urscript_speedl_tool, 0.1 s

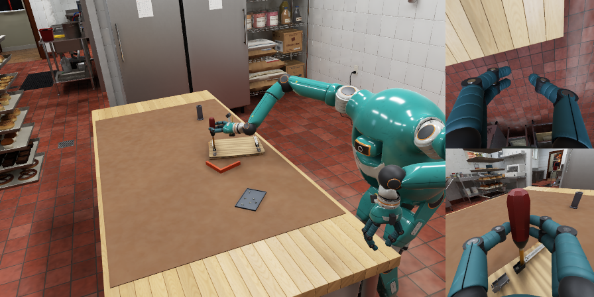R -109 758 1779, -82 15 55, 56 0 83, 24, tips 0 -21 145, 12 21 146, -12 21 146. L 431 776 831, 0 100 0, 100 0 6, 29, tips 0 24 145, 12 -22 146, -12 -23 146. Base. Camera 1669, -3 45 89, 100 7 0

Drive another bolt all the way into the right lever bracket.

speedl(in_tool([0.000, 0.000, 0.000, 0.00, 0.00, 0.00]), a=5) # right
rq_move(237) # right
set_thumb([0.000, 0.024, -0.015]) # right
set_index([0.000, -0.020, -0.010]) # right
set_middle([0.000, -0.013, -0.010]) # right
speedl(in_tool([0.000, 0.000, 0.000, 0.00, 0.00, 0.00]), a=5) # left
rq_move(196) # left
set_thumb([0.000, 0.000, 0.000]) # left
set_index([0.000, 0.000, 0.000]) # left
set_middle([0.000, 0.000, 0.000]) # left
set_base([0.000, 0.000, 0.00])
